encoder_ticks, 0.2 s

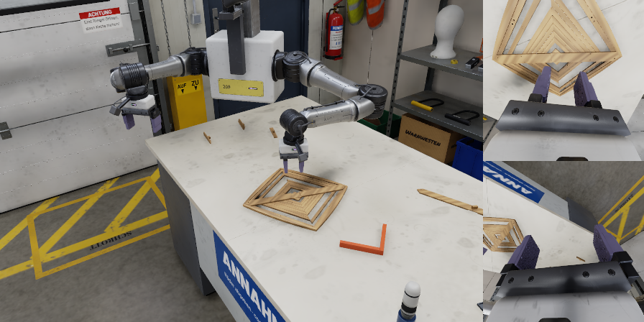R joints 94 23 -74 71 -92 108 -132, 625 -144 342, 0 0 -100, 0 -100 0, 94. L joints 73 63 -76 113 82 -91 69, 470 330 159, 0 0 -100, 34 -94 0, 42. Torso joints 282. Base. Camera 1634 618 896, -80 -33 -51, -35 94 -6
3121,2312,1208,2856,1000,3279,547,94,2876,2764,1180,3329,2982,1010,2829,42,282,0,0,2048

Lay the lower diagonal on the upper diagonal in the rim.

3121,2312,1208,2857,1000,3279,547,94,2870,2783,1182,3331,2982,1016,2825,42,282,0,0,2048
